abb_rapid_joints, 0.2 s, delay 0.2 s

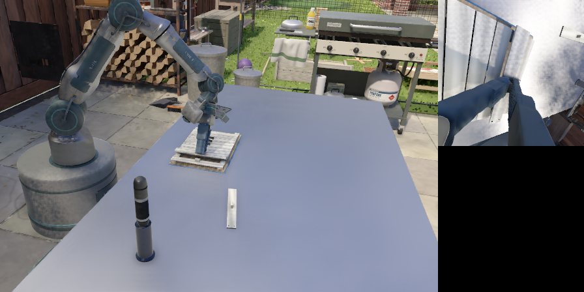R joints -27 28 109 -30 61 -135, 487 115 49, 1 -49 -87, 2 -87 49, 6. Torso joints 6. Base. Camera 846 -1002 668, -22 86 -45, 96 27 4
MoveAbsJ [-27.4,27.8,109.1,-30.4,60.5,-134.7], vmax, fine, tool0;
g_MoveTo 5.7;
Set_torso [6.1];
Set_base [0.0,0.0,0.0];

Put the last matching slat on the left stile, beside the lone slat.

MoveAbsJ [-27.3,27.9,109.4,-30.3,60.1,-134.6], vmax, fine, tool0;
g_MoveTo 3.4;
